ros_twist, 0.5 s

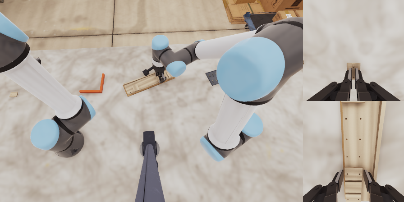R 416 -79 41, 0 -3 -100, 93 36 -1, 48. L 471 640 75, -7 -4 -100, 56 -83 -1, 6. Camera -100 -3 841, 41 -2 -91, -6 -100 0

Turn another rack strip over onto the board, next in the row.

right_twist: {linear: {x: 0.000, y: 0.000, z: 0.002}, angular: {x: 0.00, y: 0.00, z: 0.00}}
right_gripper: {position: 0.048}
left_twist: {linear: {x: 0.004, y: -0.226, z: 0.056}, angular: {x: -0.33, y: 0.54, z: 0.22}}
left_gripper: {position: 0.000}
